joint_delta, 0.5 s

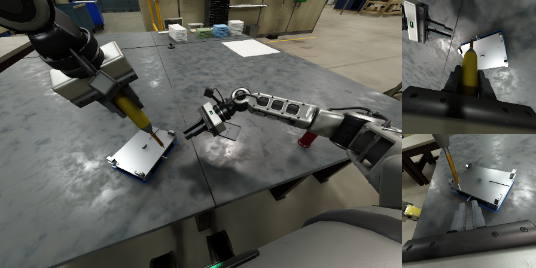R joints 53 51 -65 97 -57 53 -70, 444 -84 106, 0 88 -47, 100 0 0, 13. L joints 125 32 -105 113 104 -68 92, 420 49 263, 30 -20 -93, -18 95 -26, 34. Torso joints 344. Base. Head -18 47. Camera 116 -25 457, 65 -21 -73, -31 -95 0

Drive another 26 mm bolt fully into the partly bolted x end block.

R578511440468468569740500 L560509468563512392497466 T501 B500500500 E500500
